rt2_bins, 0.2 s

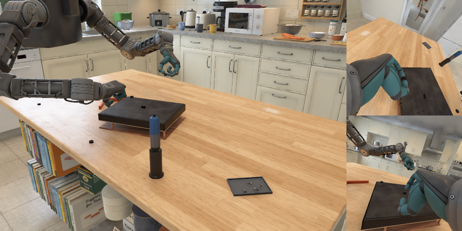R 448 -281 139, -7 59 -80, 51 71 48, 16, tips 17 25 106, 17 69 108, 6 43 74, -10 40 66. L 587 -44 190, -27 -72 -64, -95 9 29, 4, tips 17 -33 107, 18 -58 108, 7 -45 65, -10 -42 58. Base. Camera 950 -1284 521, -24 89 -38, 97 25 -1

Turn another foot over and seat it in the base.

0 119 105 112 100 122 134 213 128 128 128 128 128 128 128 128 128 128 128 128 136 124 120 147 112 113 255 128 128 128 128 128 128 128 128 128 128 128 128 128 128 128
